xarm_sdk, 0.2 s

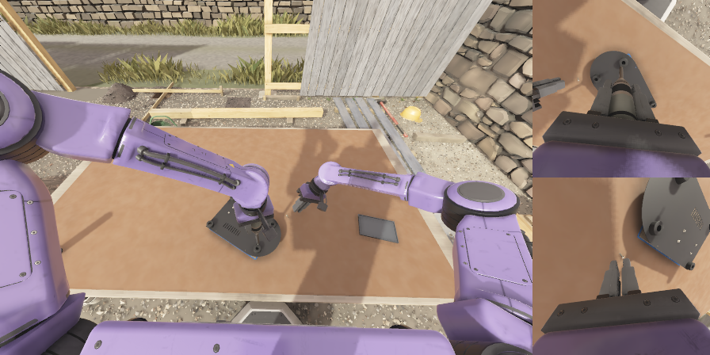R 510 -118 72, -13 44 -89, -15 88 46, 10. L 362 39 213, 0 -1 -100, -31 95 -1, 34. Base. Camera 126 2 730, 64 1 -77, 2 -100 0
right.set_servo_cartesian([510.4, -118.3, 72.2, 152.8, -3.0, -168.9])
right.set_gripper_position(87)
left.set_servo_cartesian([362.0, 38.5, 212.9, -179.4, -0.3, -161.8])
left.set_gripper_position(309)
base.move(0.0, 0.0, 0.0)

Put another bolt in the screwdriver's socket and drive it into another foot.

right.set_servo_cartesian([512.2, -120.4, 71.7, 162.0, 9.0, -145.3])
right.set_gripper_position(89)
left.set_servo_cartesian([358.2, 41.6, 204.3, -179.9, -0.4, -160.0])
left.set_gripper_position(90)
base.move(-0.1, 0.0, 0.0)
